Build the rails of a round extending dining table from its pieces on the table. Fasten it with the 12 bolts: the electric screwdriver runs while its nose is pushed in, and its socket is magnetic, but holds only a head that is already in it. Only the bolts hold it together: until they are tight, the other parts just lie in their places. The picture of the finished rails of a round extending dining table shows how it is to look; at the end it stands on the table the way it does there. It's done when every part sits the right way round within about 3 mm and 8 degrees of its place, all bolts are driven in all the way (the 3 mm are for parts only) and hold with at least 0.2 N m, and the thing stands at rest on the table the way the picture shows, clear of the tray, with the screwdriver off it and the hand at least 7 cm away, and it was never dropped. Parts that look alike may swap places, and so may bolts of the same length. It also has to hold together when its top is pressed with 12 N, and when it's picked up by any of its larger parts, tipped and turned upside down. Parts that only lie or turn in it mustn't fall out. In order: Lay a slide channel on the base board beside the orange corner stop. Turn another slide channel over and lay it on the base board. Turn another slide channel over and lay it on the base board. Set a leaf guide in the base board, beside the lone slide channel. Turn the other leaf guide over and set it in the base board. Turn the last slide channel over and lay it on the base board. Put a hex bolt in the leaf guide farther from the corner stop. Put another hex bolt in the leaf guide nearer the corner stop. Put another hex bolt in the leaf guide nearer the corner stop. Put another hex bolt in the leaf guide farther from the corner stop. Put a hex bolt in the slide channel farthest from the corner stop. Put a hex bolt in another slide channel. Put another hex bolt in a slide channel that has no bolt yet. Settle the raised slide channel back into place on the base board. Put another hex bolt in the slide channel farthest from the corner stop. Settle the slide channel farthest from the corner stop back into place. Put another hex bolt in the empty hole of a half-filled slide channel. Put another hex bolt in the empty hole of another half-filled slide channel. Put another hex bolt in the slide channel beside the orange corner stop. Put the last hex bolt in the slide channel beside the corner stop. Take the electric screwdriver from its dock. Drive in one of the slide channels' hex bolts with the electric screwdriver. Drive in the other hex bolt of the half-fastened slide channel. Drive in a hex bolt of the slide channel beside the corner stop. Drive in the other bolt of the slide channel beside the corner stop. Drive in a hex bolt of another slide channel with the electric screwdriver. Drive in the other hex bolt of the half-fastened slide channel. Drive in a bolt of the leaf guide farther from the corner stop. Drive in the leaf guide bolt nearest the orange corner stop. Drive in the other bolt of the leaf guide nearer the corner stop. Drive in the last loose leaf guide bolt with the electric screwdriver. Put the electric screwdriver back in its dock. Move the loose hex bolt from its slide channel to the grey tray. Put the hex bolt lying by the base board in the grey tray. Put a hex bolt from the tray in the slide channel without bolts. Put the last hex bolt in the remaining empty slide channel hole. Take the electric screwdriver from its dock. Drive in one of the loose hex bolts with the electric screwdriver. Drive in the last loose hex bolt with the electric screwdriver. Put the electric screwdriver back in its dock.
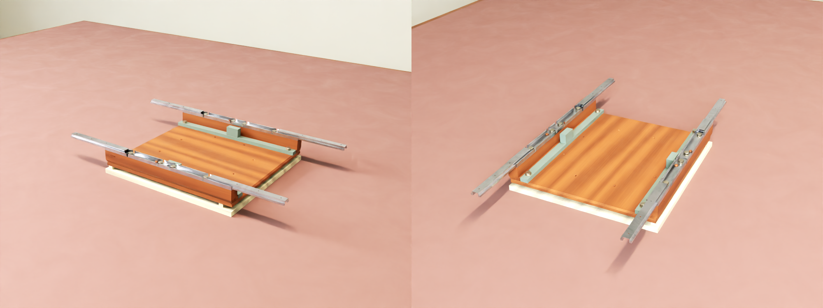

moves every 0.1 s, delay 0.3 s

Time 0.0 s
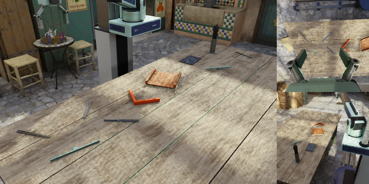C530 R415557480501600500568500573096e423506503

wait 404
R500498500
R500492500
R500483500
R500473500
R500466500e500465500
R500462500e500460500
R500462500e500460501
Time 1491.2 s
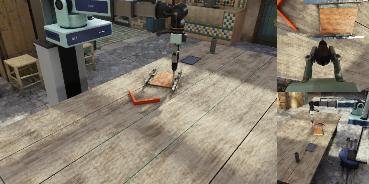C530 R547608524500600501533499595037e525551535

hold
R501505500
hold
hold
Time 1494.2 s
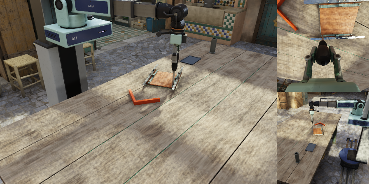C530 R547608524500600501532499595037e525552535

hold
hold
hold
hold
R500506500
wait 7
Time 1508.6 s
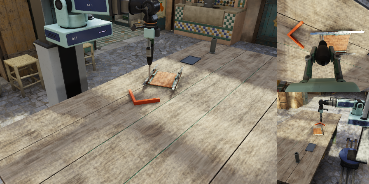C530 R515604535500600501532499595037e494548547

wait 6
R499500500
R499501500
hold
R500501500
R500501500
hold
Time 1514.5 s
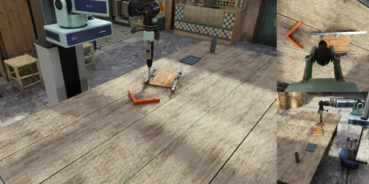C530 R515608535500600500532499595037e494551547

R500504500
hold
R500504500
hold
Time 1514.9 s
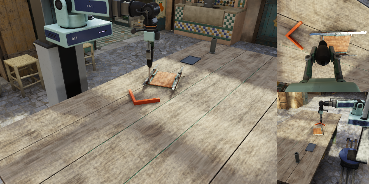C530 R515608535500600501532499595037e494551547

R500504500
hold
R500504500
hold
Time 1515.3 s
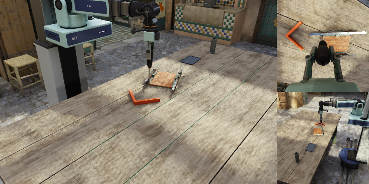C530 R515608535500600501532499595037e494551547

R500505500
hold
R500504500
hold
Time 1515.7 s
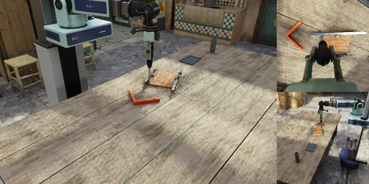C530 R515608535500600501532499595037e494551547

hold
hold
hold
R500505500
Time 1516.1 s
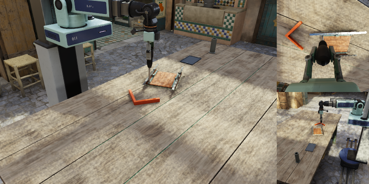C530 R515608535500600501532499595037e494551547

hold
hold
R501504500
hold
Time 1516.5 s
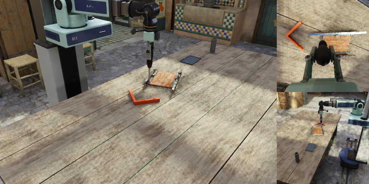C530 R515608535500600501532499595037e494552547

hold
R500505500
hold
hold
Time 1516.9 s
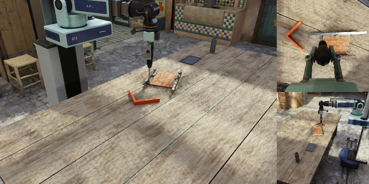C530 R515608535500600501532499595037e494552547

hold
hold
hold
hold
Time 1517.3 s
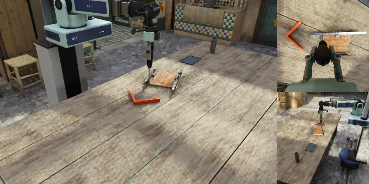C530 R515608535500600501532499595037e494552547

hold
hold
R501503502499500501500
R502500504498500501500
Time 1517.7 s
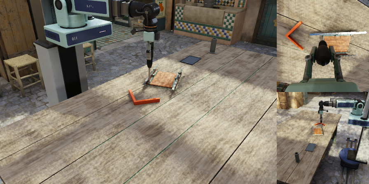C530 R515608535500600501532499595037e494552547

R504499509494500503500
R506499516489500504500
R507502522485500505500
R508504526482500506500
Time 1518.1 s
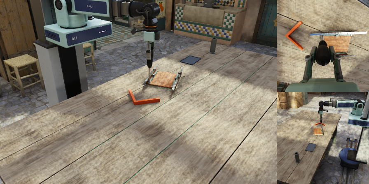C530 R515608535500600500532501595037e494551548

R508506527481500506500
R509508527482500506500
R508509525483500506500
R507509522485500505500
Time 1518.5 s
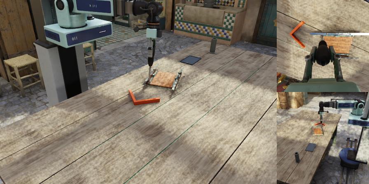C530 R518608543494598482531520593037e499553564

R506507517488500504500
R504504511492501503500
R502501506
R501497502
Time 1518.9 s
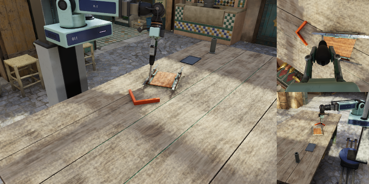C530 R520610550488592464529538588037e503557576

R500489500501500500500
R499481497503500499500
R501478502508500497500
R503480513513500496500
